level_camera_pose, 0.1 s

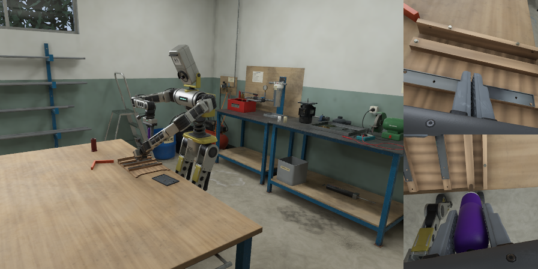R -357 522 1986, -1 100 0, -72 -1 70, 34. L -421 657 1860, -47 61 64, 81 0 59, 3. Base. Camera 708, 1 25 97, 100 -3 0
R411630746499600500428499570034 L395664715453561564581500559003 B500500500

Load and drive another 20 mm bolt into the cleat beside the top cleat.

R411632746499600499428500570024 L395664715453561564581500559006
